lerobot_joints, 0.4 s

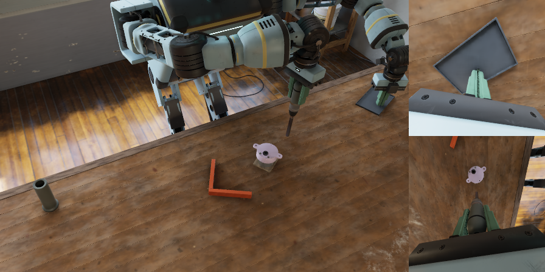R joints 135 -3 -86 70 103 -97 -25, 498 84 1022, 0 1 -100, -98 -17 0, 30. L joints 135 80 -127 88 -86 68 160, 441 575 776, 0 0 -100, 44 90 0, 2. Torso joints 363. Base. Camera 1139 -537 1727, -62 31 -72, 44 90 1
{"right_j1.pos": 135.2, "right_j2.pos": -3.3, "right_j3.pos": -86.0, "right_j4.pos": 70.0, "right_j5.pos": 103.3, "right_j6.pos": -97.4, "right_j7.pos": -25.2, "right_grip.pos": 28, "left_j1.pos": 135.5, "left_j2.pos": 80.2, "left_j3.pos": -127.1, "left_j4.pos": 87.9, "left_j5.pos": -86.5, "left_j6.pos": 68.0, "left_j7.pos": 160.4, "left_grip.pos": 2, "t1.pos": 362.5, "forward.pos": 0.0, "left.pos": 0.0, "turn_left.pos": 0.0}

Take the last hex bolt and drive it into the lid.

{"right_j1.pos": 135.3, "right_j2.pos": -3.3, "right_j3.pos": -86.0, "right_j4.pos": 70.0, "right_j5.pos": 103.4, "right_j6.pos": -97.5, "right_j7.pos": -25.2, "right_grip.pos": 0, "left_j1.pos": 138.1, "left_j2.pos": 82.2, "left_j3.pos": -124.5, "left_j4.pos": 89.8, "left_j5.pos": -86.2, "left_j6.pos": 72.6, "left_j7.pos": 157.3, "left_grip.pos": 4, "t1.pos": 362.6, "forward.pos": 0.0, "left.pos": -0.2, "turn_left.pos": 0.0}
